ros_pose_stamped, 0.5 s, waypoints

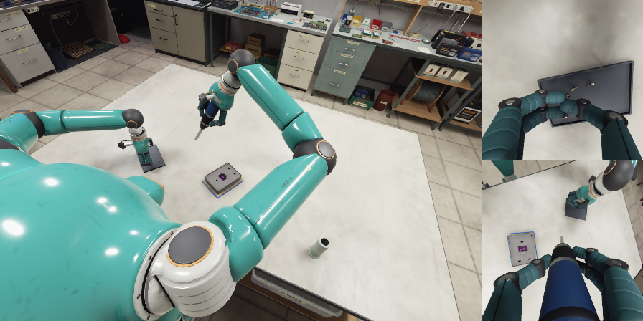R 490 -9 1071, 2 45 -89, 43 80 42, 27, tips 0 -23 144, 12 21 145, -12 21 146. L 414 259 785, 0 0 -100, 79 62 0, 0, tips 0 5 128, 12 -5 130, -12 -4 130. Base. Camera -33 -307 1530, 64 20 -74, 38 -92 8
right_pose: {position: {x: 0.4899, y: -0.0094, z: 1.0712}, orientation: {x: -0.214, y: -0.949, z: -0.228, w: 0.040}}
right_gripper: {position: 0.0269}
right_thumb: {thumb_x: 0.0000, thumb_y: -0.0227, thumb_z: 0.1444}
right_index: {index_x: 0.0115, index_y: 0.0212, index_z: 0.1455}
right_middle: {middle_x: -0.0115, middle_y: 0.0214, middle_z: 0.1457}
left_pose: {position: {x: 0.4139, y: 0.2585, z: 0.7847}, orientation: {x: -0.437, y: -0.900, z: -0.001, w: 0.001}}
left_gripper: {position: 0.0000}
left_thumb: {thumb_x: 0.0000, thumb_y: 0.0051, thumb_z: 0.1283}
left_index: {index_x: 0.0115, index_y: -0.0045, index_z: 0.1296}
left_middle: {middle_x: -0.0115, middle_y: -0.0045, middle_z: 0.1296}
base: {forward: 0.0000, left: 0.0000, turn_left: 0.000}

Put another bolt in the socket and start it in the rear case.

right_pose: {position: {x: 0.4896, y: -0.0100, z: 1.0724}, orientation: {x: -0.214, y: -0.949, z: -0.228, w: 0.040}}
right_gripper: {position: 0.0121}
right_thumb: {thumb_x: 0.0000, thumb_y: 0.0074, thumb_z: 0.1304}
right_index: {index_x: 0.0115, index_y: -0.0027, index_z: 0.1346}
right_middle: {middle_x: -0.0115, middle_y: -0.0032, middle_z: 0.1357}
left_pose: {position: {x: 0.4139, y: 0.2556, z: 0.8120}, orientation: {x: -0.413, y: -0.911, z: 0.011, w: -0.003}}
left_thumb: {thumb_x: 0.0000, thumb_y: 0.0035, thumb_z: 0.1273}
left_index: {index_x: 0.0115, index_y: -0.0033, index_z: 0.1290}
left_middle: {middle_x: -0.0115, middle_y: -0.0035, middle_z: 0.1292}
base: {forward: 0.0000, left: -0.0002, turn_left: 0.000}
